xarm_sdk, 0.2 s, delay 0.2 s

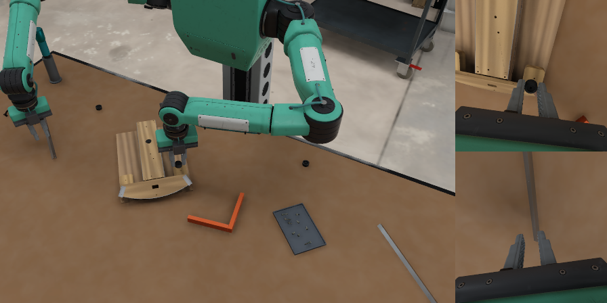R 643 -359 77, -1 3 -100, -84 55 2, 22. L 548 99 95, 0 -6 -100, -67 74 -4, 21. Base. Camera 1225 630 1034, -60 -33 -73, -47 88 0
right.set_servo_cartesian([642.9, -359.1, 77.0, 178.7, 1.4, -123.1])
right.set_gripper_position(168)
left.set_servo_cartesian([548.2, 99.5, 95.0, -177.6, -2.1, -137.7])
left.set_gripper_position(161)
base.move(0.0, 0.0, 0.0)

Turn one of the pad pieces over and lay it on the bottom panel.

right.set_servo_cartesian([635.9, -362.9, 44.5, 179.8, 0.0, -126.1])
left.set_servo_cartesian([547.7, 100.7, 87.8, -179.5, -0.1, -139.1])
left.set_gripper_position(123)
base.move(0.0, 0.1, 0.0)
